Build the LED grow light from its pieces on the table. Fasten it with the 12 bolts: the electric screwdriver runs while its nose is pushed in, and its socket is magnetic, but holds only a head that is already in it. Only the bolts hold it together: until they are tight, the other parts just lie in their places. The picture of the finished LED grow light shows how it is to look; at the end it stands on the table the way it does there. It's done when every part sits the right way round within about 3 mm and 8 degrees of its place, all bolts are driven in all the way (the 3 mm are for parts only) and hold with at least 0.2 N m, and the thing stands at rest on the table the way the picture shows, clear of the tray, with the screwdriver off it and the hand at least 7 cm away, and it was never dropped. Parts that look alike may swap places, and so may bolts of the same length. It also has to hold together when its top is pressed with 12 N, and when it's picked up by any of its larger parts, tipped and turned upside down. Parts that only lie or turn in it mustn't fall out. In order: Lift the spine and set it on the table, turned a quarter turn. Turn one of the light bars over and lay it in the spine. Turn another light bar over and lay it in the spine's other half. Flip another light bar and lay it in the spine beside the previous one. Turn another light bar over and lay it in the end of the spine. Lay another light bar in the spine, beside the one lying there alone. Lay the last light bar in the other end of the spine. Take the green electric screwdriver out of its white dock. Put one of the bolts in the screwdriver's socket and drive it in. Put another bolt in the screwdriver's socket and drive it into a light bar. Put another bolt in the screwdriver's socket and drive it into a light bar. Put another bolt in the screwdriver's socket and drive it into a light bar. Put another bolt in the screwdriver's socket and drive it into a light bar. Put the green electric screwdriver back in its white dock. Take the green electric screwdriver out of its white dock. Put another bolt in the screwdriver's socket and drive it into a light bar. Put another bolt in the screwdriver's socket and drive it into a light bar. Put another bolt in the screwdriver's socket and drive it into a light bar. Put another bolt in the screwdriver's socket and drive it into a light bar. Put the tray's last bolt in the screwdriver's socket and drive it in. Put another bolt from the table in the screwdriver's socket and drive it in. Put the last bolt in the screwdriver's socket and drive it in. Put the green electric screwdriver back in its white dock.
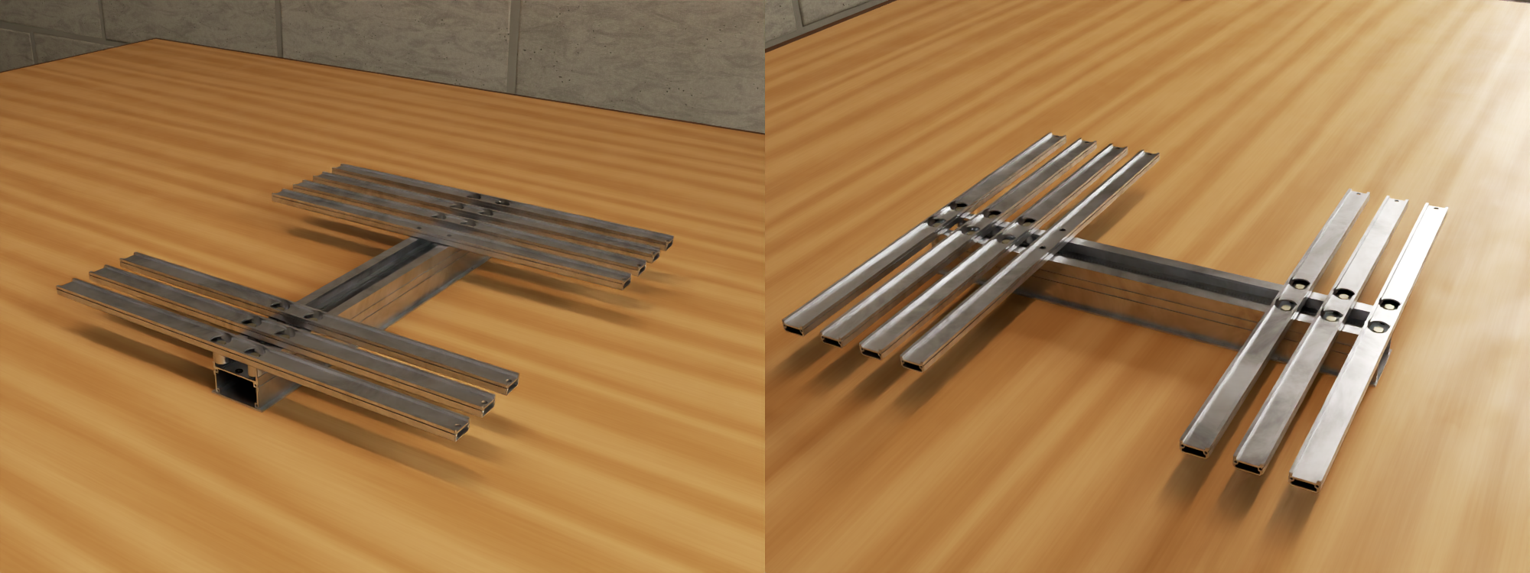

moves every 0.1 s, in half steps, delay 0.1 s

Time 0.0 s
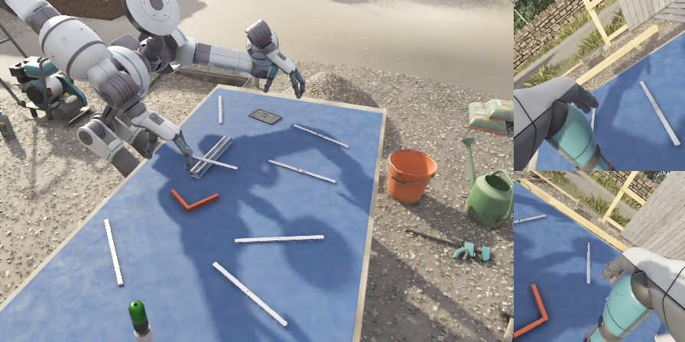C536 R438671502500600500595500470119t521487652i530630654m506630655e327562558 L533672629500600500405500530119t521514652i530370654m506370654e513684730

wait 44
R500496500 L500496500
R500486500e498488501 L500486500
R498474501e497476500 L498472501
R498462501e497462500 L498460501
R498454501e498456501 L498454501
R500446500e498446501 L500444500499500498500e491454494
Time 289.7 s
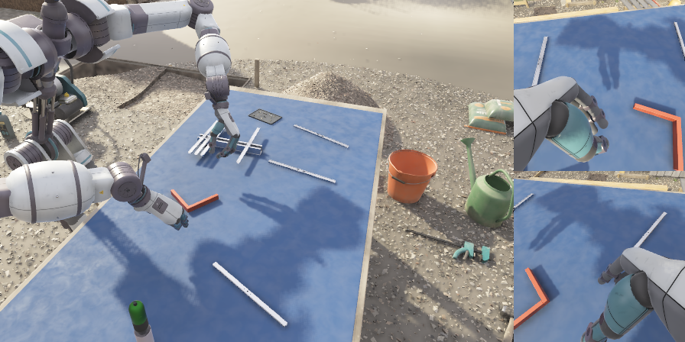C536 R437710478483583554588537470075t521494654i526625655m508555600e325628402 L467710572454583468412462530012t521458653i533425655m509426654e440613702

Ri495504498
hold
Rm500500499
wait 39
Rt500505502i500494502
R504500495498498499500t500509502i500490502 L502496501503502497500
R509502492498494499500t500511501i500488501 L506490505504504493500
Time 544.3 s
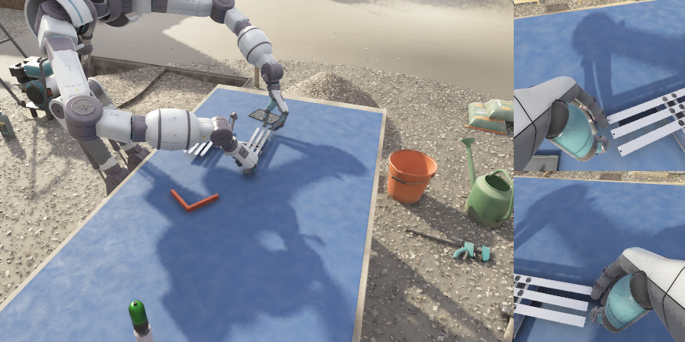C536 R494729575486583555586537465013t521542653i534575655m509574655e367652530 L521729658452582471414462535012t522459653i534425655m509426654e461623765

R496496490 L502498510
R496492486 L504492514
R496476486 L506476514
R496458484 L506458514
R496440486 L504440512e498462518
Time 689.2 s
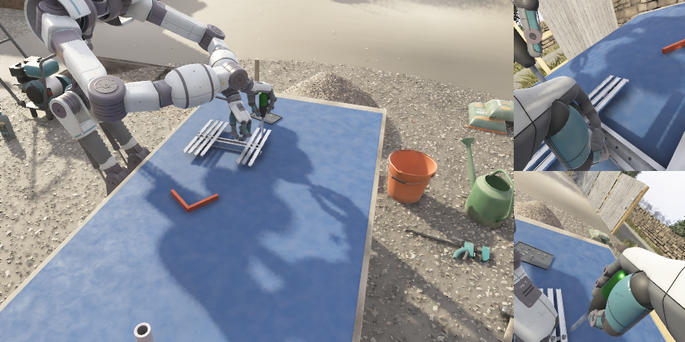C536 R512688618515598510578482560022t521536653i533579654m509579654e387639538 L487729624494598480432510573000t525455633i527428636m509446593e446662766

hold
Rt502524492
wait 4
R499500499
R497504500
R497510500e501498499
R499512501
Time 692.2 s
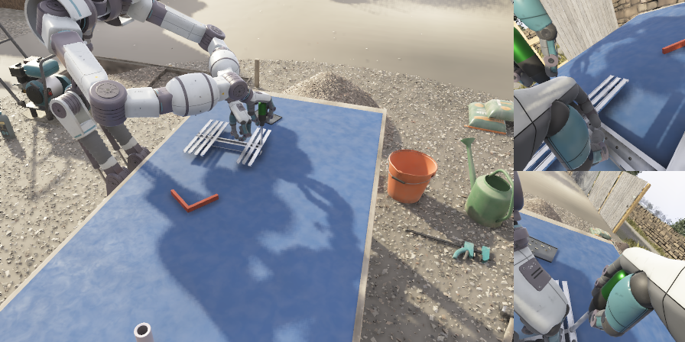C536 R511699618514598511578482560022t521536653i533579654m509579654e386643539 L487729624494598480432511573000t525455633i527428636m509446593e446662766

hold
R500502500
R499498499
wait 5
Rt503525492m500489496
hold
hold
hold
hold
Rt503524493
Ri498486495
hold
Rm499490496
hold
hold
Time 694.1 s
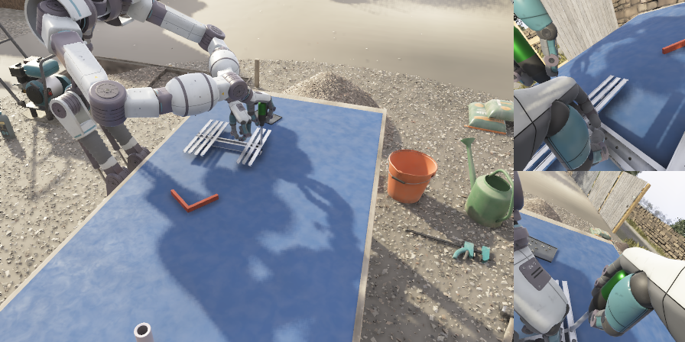C536 R511699617514598511578482560022t521536653i533579654m509578654e386643539 L487729624494598480432510573000t525455633i527428636m509446593e446662766

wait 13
R500500500
hold
hold
R501502501
hold
hold
R500500500
hold
hold
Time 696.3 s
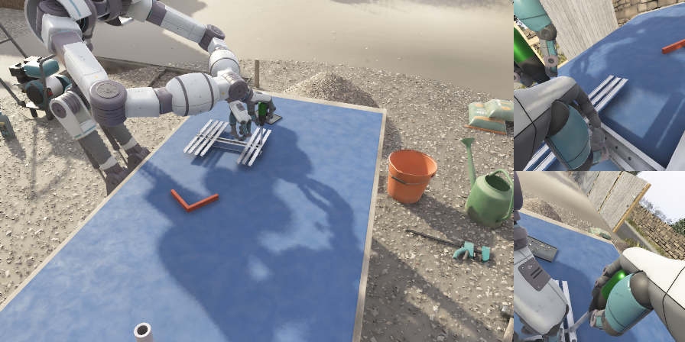C536 R511699618514598510578483560022t521536653i533578654m509578654e386643539 L487729624494598480432511573000t525455633i527428636m509446593e446662766

hold
hold
hold
Rt502525492
hold
hold
Rt503525492
hold
Ri498486495
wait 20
R500502500
hold
hold
Rm500489496
R500502503
hold
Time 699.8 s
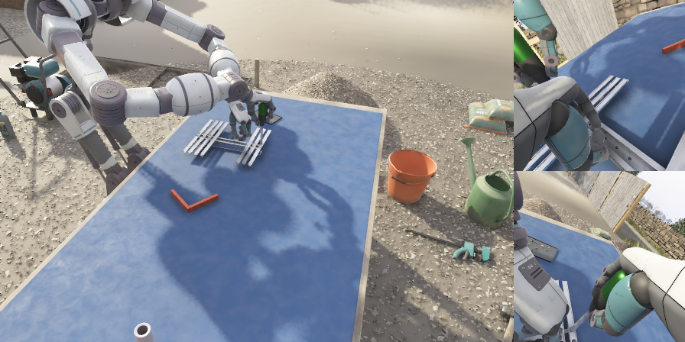C536 R511699618514598510578483560022t521536653i534578654m509578654e386643539 L487729624494598480432511573000t525455633i527428636m509446593e446662766

hold
R499500501t504525492
hold
R499502499
hold
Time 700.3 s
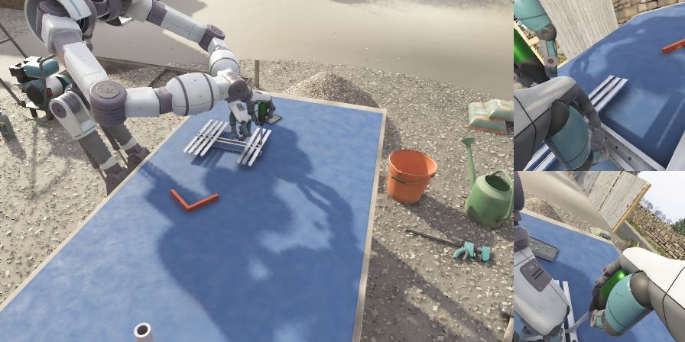C536 R511699618514598510578483560022t521536653i534578654m509578654e386643539 L487729624494598480432510573000t525455633i527428636m509446593e446662766

R500502497
R500502497
R503500497
R504500499
R504500501
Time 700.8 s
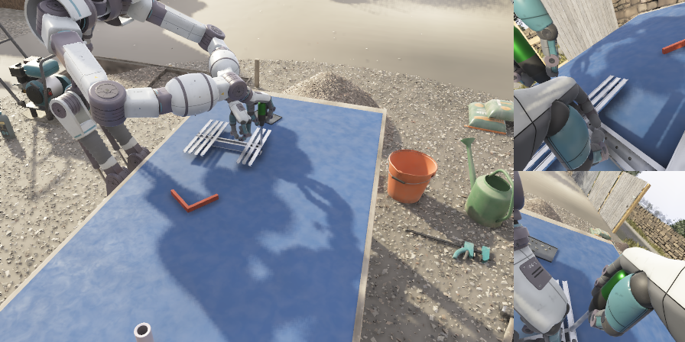C536 R511699617514598511578482560022t522536653i534579654m509578654e386643539 L487729624494598480432511573000t525455633i527428636m509446593e446662766

R503500503
R500502503
R499502501
hold
hold
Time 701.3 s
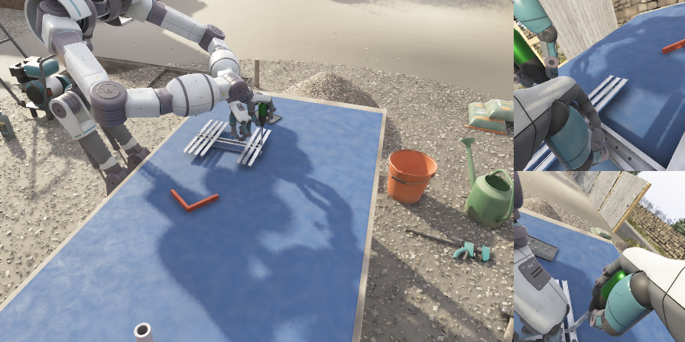C536 R512699618514598510578483560022t522536653i534579654m509578654e386644540 L487729624494598480432510573000t525455633i527428636m509446593e446662766

R499498501m500490496
R499500501
R500502500
R500502500t502525492
hold
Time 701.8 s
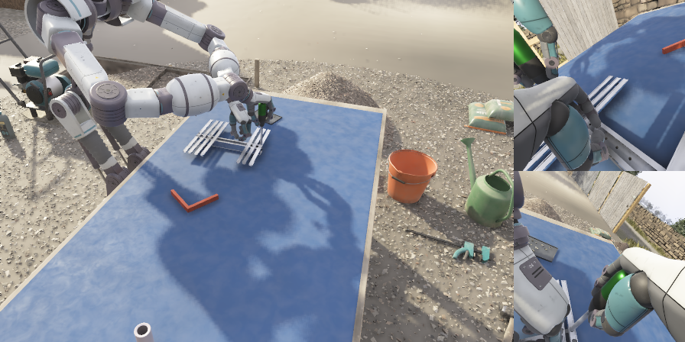C536 R512700618514598511578482560022t522536653i534579654m509578654e386644540 L487729624494598480432511573000t525455633i527428636m509446593e446662766

R499502501
hold
R500504500
Rt503525492
R500498500
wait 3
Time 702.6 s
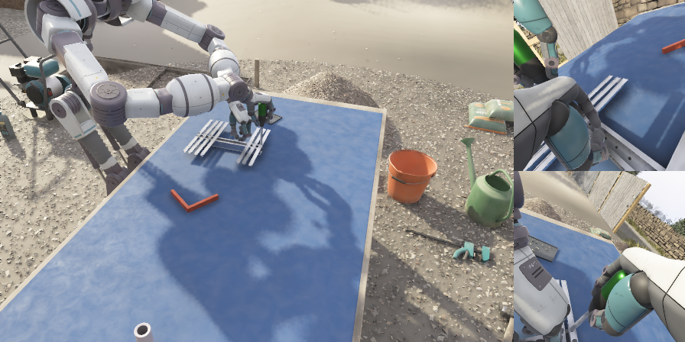C536 R511700618514598510578483560022t522536653i534578654m509578654e386644540 L487729624494598480432510573000t525455633i527428636m509446593e446662766

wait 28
R497500500499500499500
hold
R500500500
hold
hold
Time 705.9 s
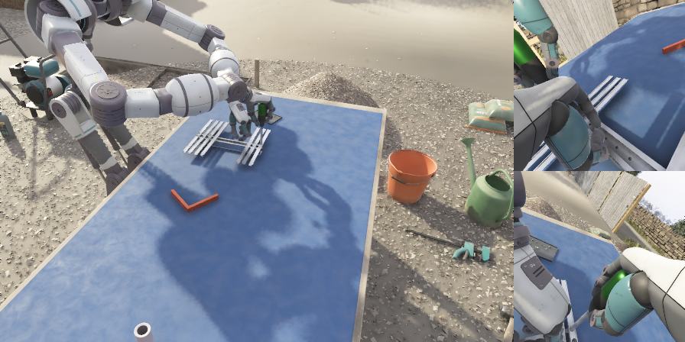C536 R511700618515598510578482560022t522536653i534578654m509578654e386644540 L487729624494598480432511573000t525455633i527428636m509446593e446662766

R501500499
hold
R501500499
R503500500
hold
R500500500
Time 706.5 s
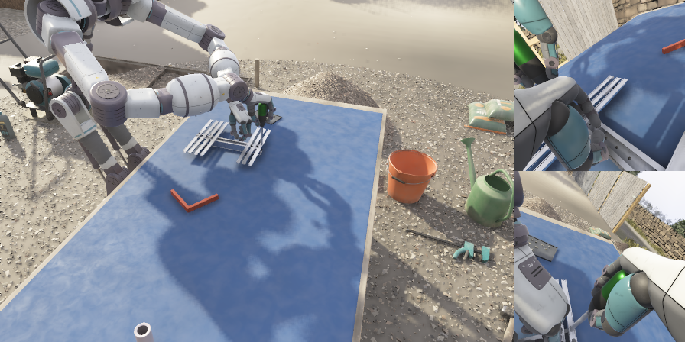C536 R512700618514598510578483560022t522536653i534578654m509578654e386644540 L487729624494598480432510573000t525455633i527428636m509446593e446662766

R499500501
hold
R499500501
hold
hold
hold
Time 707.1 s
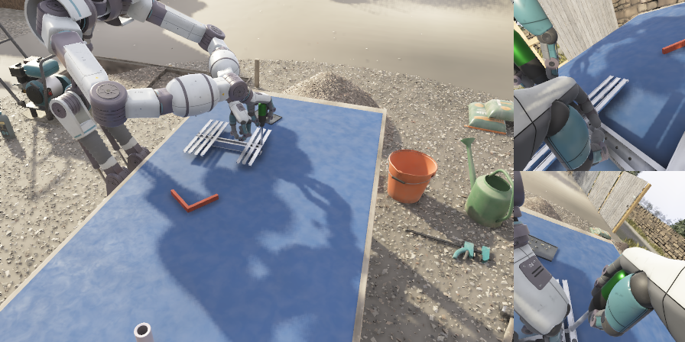C536 R512700618515598510578482560022t522536653i534579654m509578654e386644540 L487729624494598480432511573000t525455633i527428636m509446593e446662766

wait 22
Ri498487496
hold
hold
hold
hold
R500502500
R500504500
R500506500
R500510500
R500512500
R500512500
R500512500
R500514500
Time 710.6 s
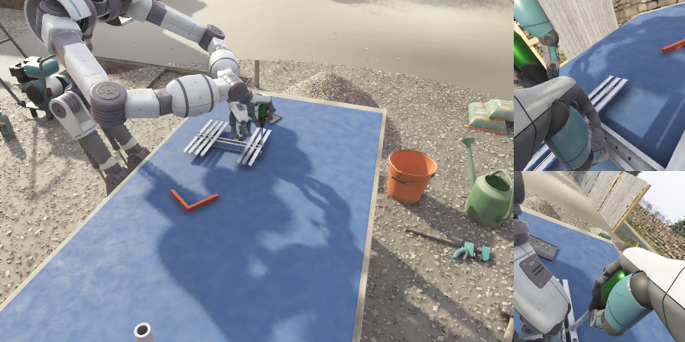C536 R512701618515598510578482560022t522536653i534579654m509578654e386645540 L487729624494598480432511573000t525455633i527428636m509446593e446662766

hold
Rt503526492i497486496
Rm499489495
hold
hold
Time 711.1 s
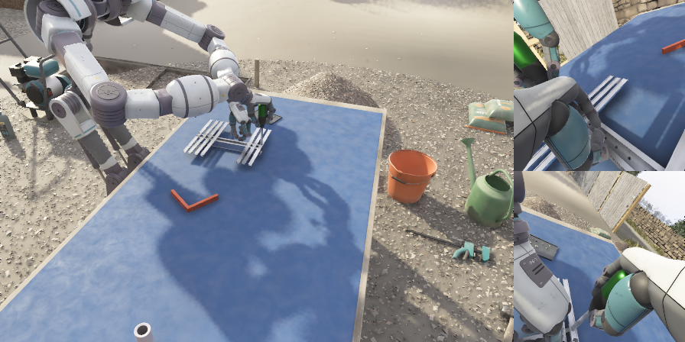C536 R511701618515598510578482560022t522536653i533579654m509578654e386645540 L487729624494598480432511573000t525455633i527428636m509446593e446662766

hold
hold
hold
R501506499
R501502499
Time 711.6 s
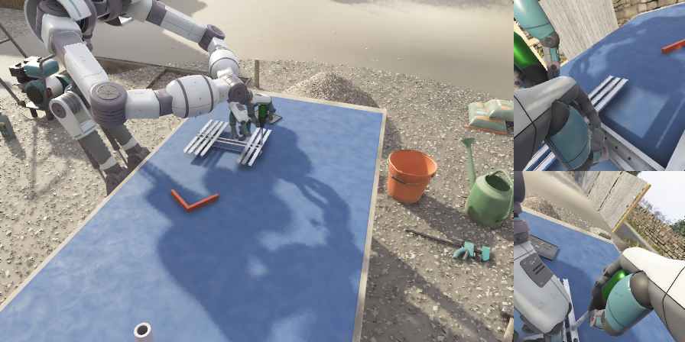C536 R512701618515598510578482560022t522536653i533579654m509578654e386645540 L487729624494598480432511573000t525455633i527428636m509446593e446662766

R501500499
R500500500
R500500500t502526492
R500500500
hold
hold
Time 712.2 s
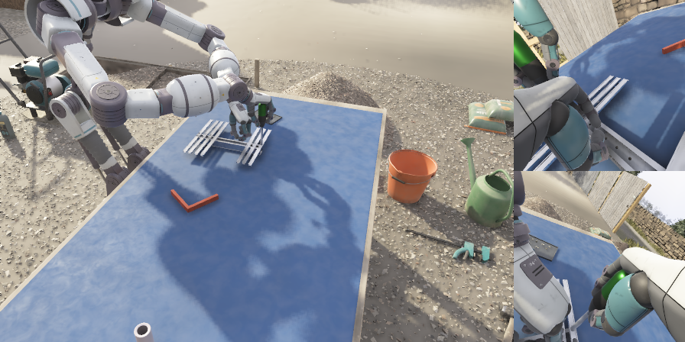C536 R511700618515598510578482560022t522536653i533579654m509578654e386645540 L487728624494598480432511573000t525455633i527428636m509446593e446662766

Rm500490496
Rt502525492
hold
hold
hold
hold
hold
hold
hold
hold
Ri498486495
hold
hold
hold
Rt502526492
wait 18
R500504500
R500508500
R500510500
R501512499
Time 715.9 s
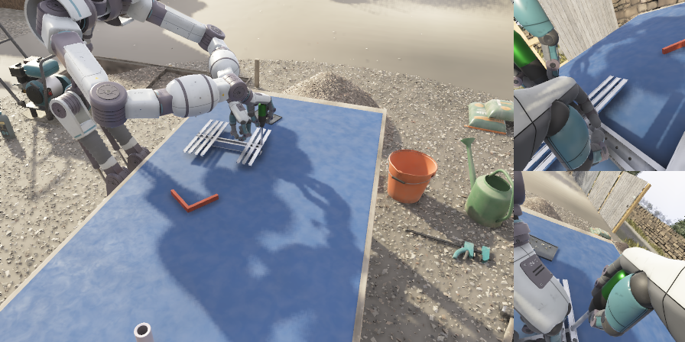C536 R511701618515598510578482560022t522536653i533579654m509578654e386645540 L487728624494598480432511573000t525455633i527428636m509446593e446662766

hold
R501512499
hold
R500510500
hold
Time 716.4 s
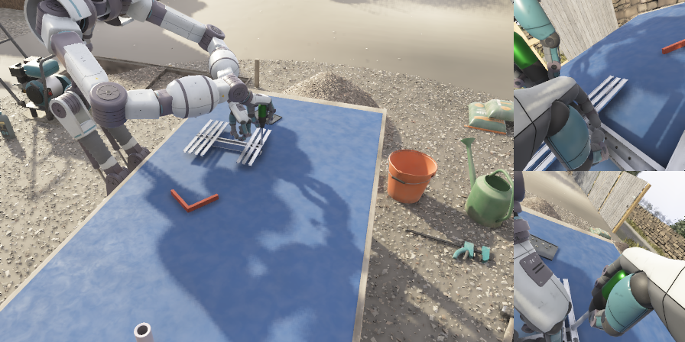C536 R512701618515598510578482560022t521536653i533579654m509578654e386645540 L487729624494598480432511573000t525455633i527428636m509446593e446662766

hold
hold
Rt502526491
R500510500
hold
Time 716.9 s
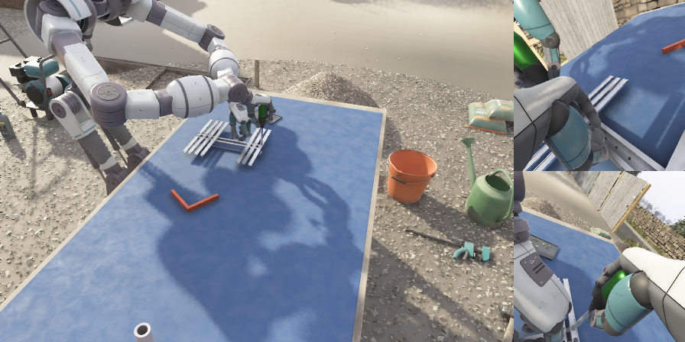C536 R512701618515598510578482560022t521537653i533579654m509578654e386645540 L487729624494598480432511573000t525455633i527428636m509446593e446662766

Rt502527491m500489495
Ri498485495
Rt505527491m499487495
R501510496t512527491i497488496m498484494
hold
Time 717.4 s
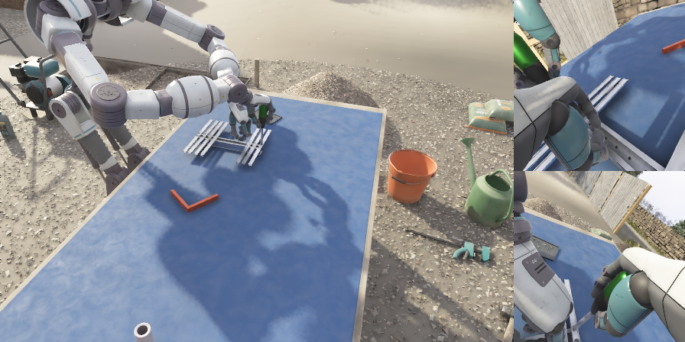C536 R511702618515598510577482561021t517537653i534577654m509580654e386646540 L487728624494598480432511573000t525455633i527428636m509446593e446662766

Rt509527491m499486495
R500510500500500500500
hold
hold
hold
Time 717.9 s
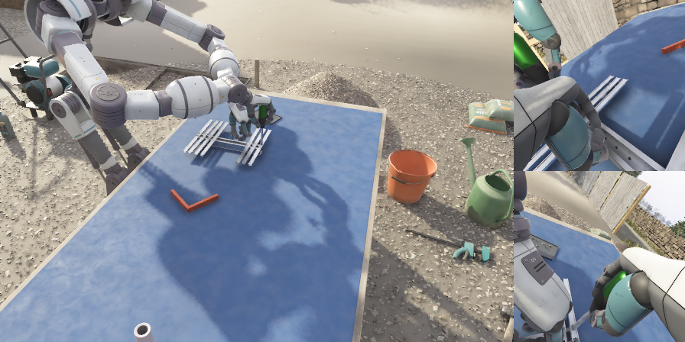C536 R511702618515598510577482561022t520537653i533578654m509579654e386646540 L487728624494598480432511573000t525455633i527428636m509446593e446662766

hold
hold
R500510500
Rt507527491
hold
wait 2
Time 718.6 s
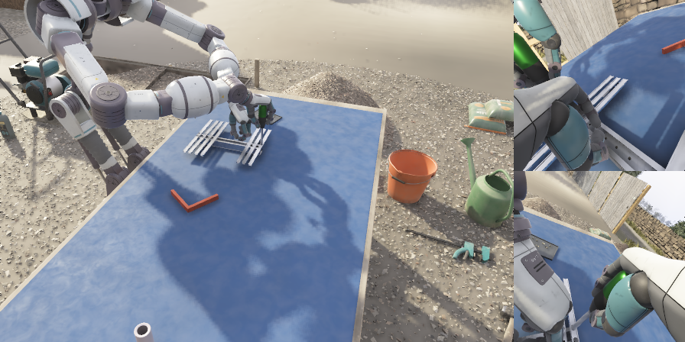C536 R512702618515598510577482561022t520537653i533578654m508579654e386646540 L487728624494598480432511573000t525455633i527428636m509446593e446662766

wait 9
Rt507527491
hold
hold
hold
hold
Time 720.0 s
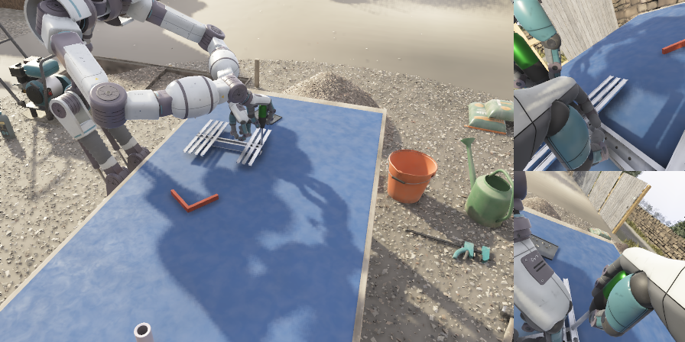C536 R512702618515598510577482561022t521537653i533578654m508579654e386646540 L487728624494598480432511573000t525455633i527428636m509446593e446662766

hold
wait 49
L500504500
R500506500 L500510500
R500504500 L500516500
R500502500 L501518501
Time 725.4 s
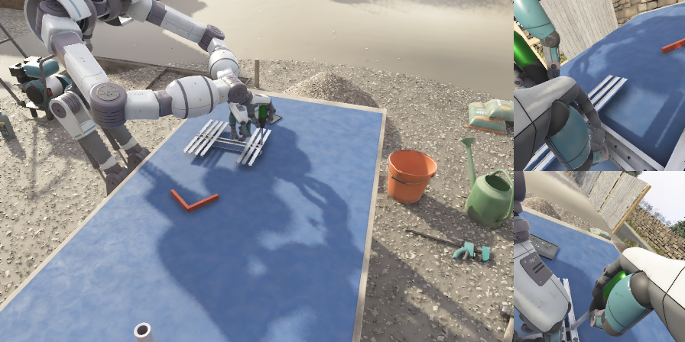C536 R512701618515598510577482561022t521537653i533578654m508579654e386645540 L487730624494598480432511573000t525455633i527428636m509446593e445663765

R500502500 L501516501
R500500500 L500512500
R500500500 L500508500
R500498500 L501508499
Ri498486496 L500508500
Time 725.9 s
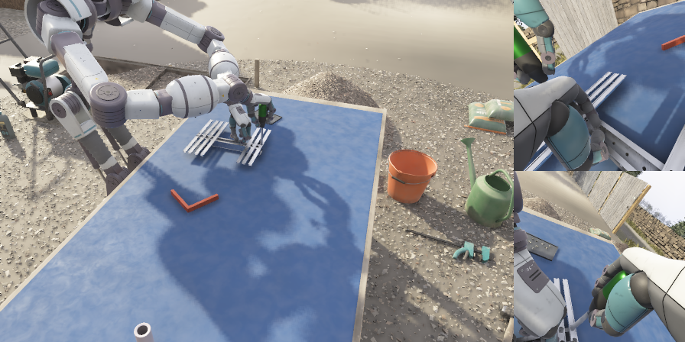C536 R511701618515598510577482561018t523539653i533578654m508577654e386645540 L487732624494598480432511573000t525455632i527428636m509446593e445664765

Ri498486496m500488495 L500508500t499501501
R500498500t503525492
Rt503524492i498487496m500489495 L500508500t499502502
R500496500t502523492m500490496
R500494500t502522493i499488496
R500492500t502521493i499489496m500491496 Lt499502502
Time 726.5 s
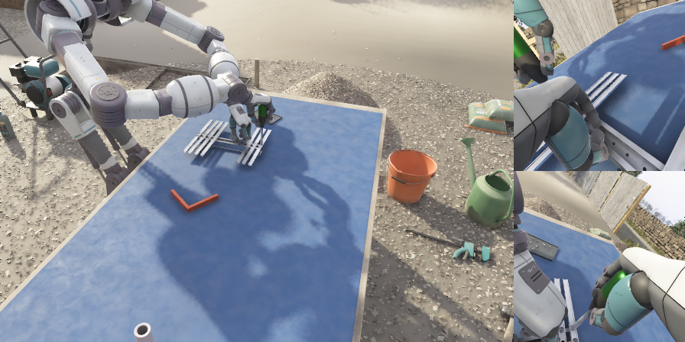C536 R511701618515598510578482560019t524538653i533577654m509577654e386645540 L487732624494598480432511573000t524455632i527428636m509446593e445664765

R501488499t501520494i498489497
R501486499 L499506501
R500488500t499518495i499490498m499491497 L499504501t499502502
R500482500i499491497 L501498501
R500472500t500517495m499492497 L501492501t499503502
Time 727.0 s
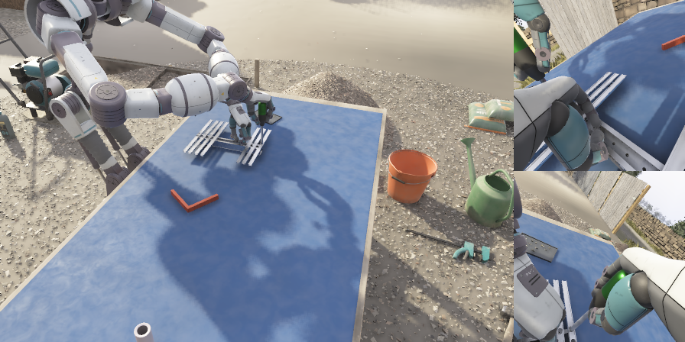C536 R511698618515598510578482560016t523540653i534577654m509576654e386644539 L487732624494598480432510573000t524455633i527428636m509446593e445664765

R500462500t500515495i499493498m500493497e504478493 L500488503
R499454501t500513496i499494498m500494497 L499488504t500500499
R499444501t500512496 L502484507t501499499
R499436501t500512497m500494498 L503476511
R499432501i499495499 L507466521503500503500
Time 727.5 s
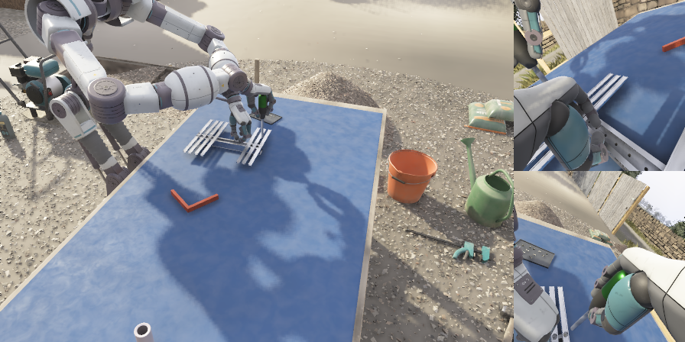C536 R511687618515598510578482560017t523539653i533577654m509577654e386639538 L487729625494598480432511572000t524457634i527428636m509446593e445662767

R497430500t500514496i499494498e506464494 L512464534507498504500t500499500e512460522
R490430502500494500500t500513496 L519466549513498507500
R480430503500490500500t500512496i499494498 L521476562521498509500
R465438511500482500500t500511497i499495499 L527486576530496515500
R452438515500478500500 L534492586536496518500
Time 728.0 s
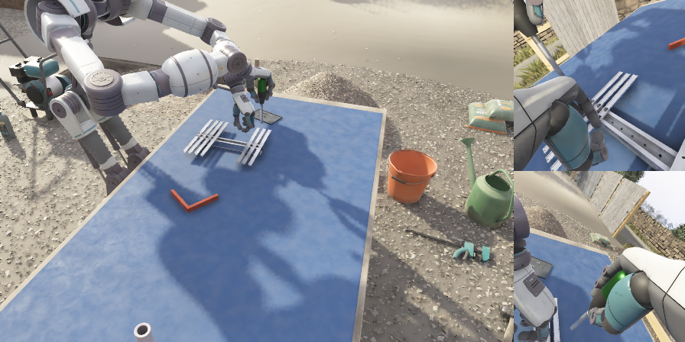C536 R509670619515598511575482564017t523539653i533577654m509577655e386631535 L491722637489599491430499572000t524456634i527428636m509446593e449652772

R447444515500474500500t501512497 L537496591537492519500e521448504
R449452515501474501500 L536498593539490518500
R459466511500480503500m499495498e493486490 L534498588534482513500
R473476508500486503500t500511497 L530498576526474508500
R485486505t500510497m500495498 L524502565518462501500
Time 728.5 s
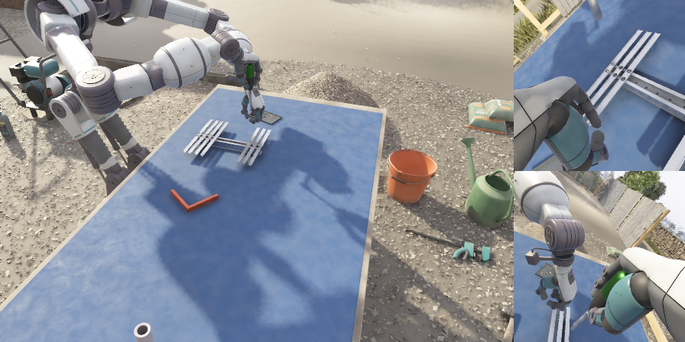C536 R496658622513598513560482578017t524539653i533577655m508577655e383628532 L500720662474595518424469557000t524456634i527428636m509446593e452642774

L518502556514452494500
L514502549510444487500e493496519
Rm500496498 L514500546507440484500
L512500542504438484500
L512500542504438484500
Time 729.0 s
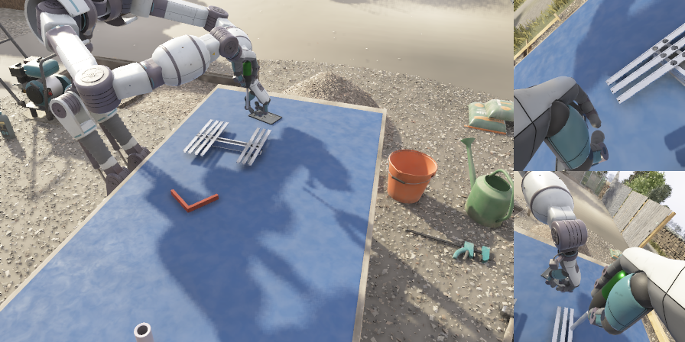C536 R496657622512598514559482578017t524539653i533577655m509577654e383628532 L504720674475596513406473518000t524456634i527428636m509446593e450642779

Rm500495498 L511502544505438483500
Rt501511497 L511502544505438483500e496510499
L511502541505440483500
L511500541505440483500
L511508541505438483500
